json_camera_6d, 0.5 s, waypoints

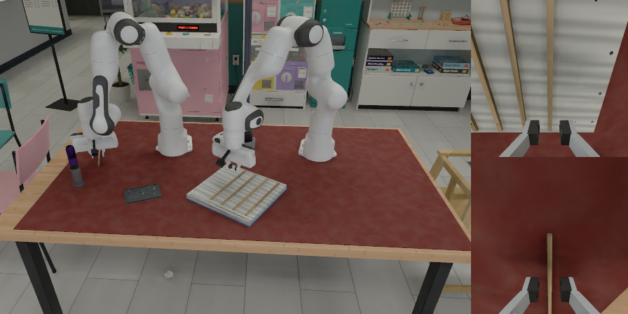R -657 -11 1840, 0 86 52, -97 13 -22, 24. L -8 42 1640, 0 86 51, -82 -29 49, 24. Camera 973, 0 -86 -51
{"right": {"position": [-0.657, -0.011, 1.840], "rotation": [0.257, 0.498, -0.828, -0.966, 0.132, -0.221], "gripper": 0.024}, "left": {"position": [-0.008, 0.042, 1.640], "rotation": [-0.567, 0.421, -0.707, -0.823, -0.292, 0.487], "gripper": 0.024}}

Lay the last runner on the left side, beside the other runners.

{"right": {"position": [-0.655, -0.007, 1.835], "rotation": [0.258, 0.497, -0.829, -0.966, 0.132, -0.222], "gripper": 0.024}, "left": {"position": [-0.008, 0.042, 1.640], "rotation": [-0.567, 0.421, -0.708, -0.823, -0.291, 0.487], "gripper": 0.024}}
